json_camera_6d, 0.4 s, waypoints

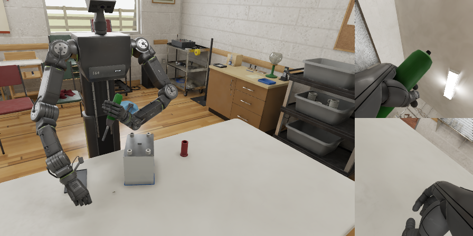R -373 344 954, 5 81 58, 73 37 -57, 7, tips 14 25 91, 15 52 91, 6 36 62, -9 34 55, -18 33 50. L -323 -66 1042, -82 -40 -41, -48 7 88, 0, tips 14 -47 101, 17 -63 104, 4 -37 104, -10 -50 102, -23 -51 91. Base. Camera 791, 5 -90 -44
{"right": {"position": [-0.373, 0.344, 0.954], "rotation": [0.680, -0.458, 0.572, 0.731, 0.368, -0.575], "gripper": 0.007, "thumb": [0.014, 0.025, 0.091], "index": [0.015, 0.052, 0.091], "middle": [0.006, 0.036, 0.062], "ring": [-0.009, 0.034, 0.055], "little": [-0.018, 0.033, 0.050]}, "left": {"position": [-0.323, -0.066, 1.042], "rotation": [0.323, -0.914, 0.244, -0.475, 0.066, 0.877], "gripper": 0.000, "thumb": [0.014, -0.047, 0.101], "index": [0.017, -0.063, 0.104], "middle": [0.004, -0.037, 0.104], "ring": [-0.010, -0.050, 0.102], "little": [-0.023, -0.051, 0.091]}, "base": [0.000, 0.000, 0.000]}

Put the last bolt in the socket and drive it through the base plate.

{"right": {"position": [-0.316, 0.327, 1.027], "rotation": [0.838, -0.449, 0.310, 0.502, 0.410, -0.761], "gripper": 0.002, "thumb": [0.014, 0.027, 0.091], "index": [0.015, 0.052, 0.092], "middle": [0.005, 0.036, 0.062], "ring": [-0.009, 0.034, 0.055], "little": [-0.017, 0.033, 0.049]}, "left": {"position": [-0.323, -0.067, 1.041], "rotation": [0.323, -0.916, 0.238, -0.474, 0.061, 0.878], "gripper": 0.000, "thumb": [0.014, -0.070, 0.088], "index": [0.018, -0.057, 0.104], "middle": [0.005, -0.026, 0.098], "ring": [-0.010, -0.050, 0.102], "little": [-0.023, -0.050, 0.091]}, "base": [0.000, -0.001, 0.000]}
